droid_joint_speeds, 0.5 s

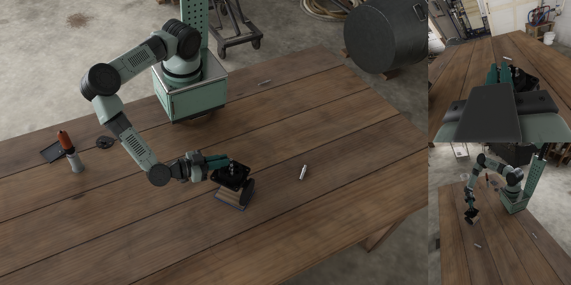R joints 67 80 49 99 25 62 -135, 430 -61 183, 13 99 -9, 99 -13 0, 9. Camera 1028 -410 1113, -57 29 -77, 44 90 2

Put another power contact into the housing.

[-0.02, 0.05, -0.02, -0.04, -0.02, 0.00, -0.02, 1.00]
